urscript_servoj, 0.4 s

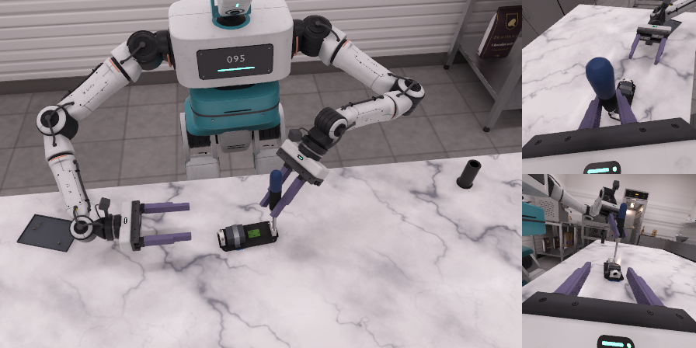R joints 49 59 -76 74 -11 73 -116, 455 -182 838, 1 100 -7, 100 -1 0, 85. L joints 68 46 -66 116 76 -59 5, 496 37 908, 35 -61 -71, -87 -49 -1, 30. Torso joints 277. Base. Camera 1164 -101 1821, -65 11 -76, 16 99 0
servoj([0.8635, 1.0221, -1.3222, 1.2904, -0.1885, 1.2807, -2.0169]) # right
rq_move(85) # right
servoj([1.1917, 0.8069, -1.1502, 2.0199, 1.3243, -1.0242, 0.0890]) # left
rq_move(195) # left
set_torso([0.277])
set_base([0.000, 0.000, 0.0000])

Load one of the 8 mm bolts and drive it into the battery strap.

servoj([0.8626, 1.0209, -1.3229, 1.2885, -0.1887, 1.2813, -2.0175]) # right
servoj([1.1844, 0.8068, -1.1532, 2.0173, 1.3190, -1.0184, 0.0861]) # left
rq_move(255) # left
set_base([0.000, 0.000, 0.0001])
